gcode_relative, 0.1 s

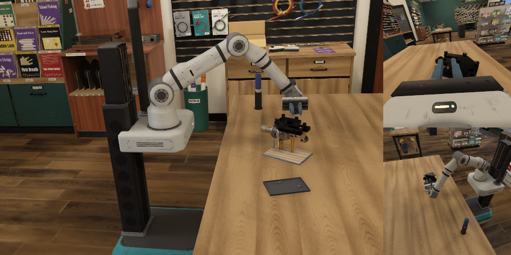R 658 -43 178, 0 -100 -5, -100 0 -1, 20. Base. Camera 529 -1617 758, -19 91 -38, 98 18 -7

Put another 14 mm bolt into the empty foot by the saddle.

G91 G1 X-1.4 Y-3.6 Z7.1 A1.1 B0.2 C-2.0 S20.0
